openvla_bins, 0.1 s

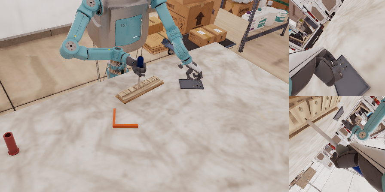R -11 -122 1551, 27 66 -70, 96 -13 25, 0, tips 37 63 103, 19 34 73, 5 33 72. L 306 -97 1738, -6 77 64, -100 -7 -1, 0, tips 18 -36 106, 18 -58 108, 6 -44 74. Base. Camera 1060, 6 -77 -64

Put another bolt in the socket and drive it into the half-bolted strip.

128 127 127 128 128 128 0 128 128 128 128 128 128 128 128 128 128 128 128 128 128 128 0 128 128 128 128 128 128 128 128 128 128 128 128
